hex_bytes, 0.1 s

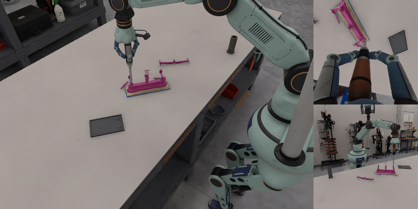R -130 602 857, -1 100 2, -70 0 -71, 22, tips 0 -25 145, 15 7 144, -14 7 144. Base. Camera 836, 0 73 69, 100 1 0

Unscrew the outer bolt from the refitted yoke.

7F37FE805811801A66F2D800800800800800800800800800800800800
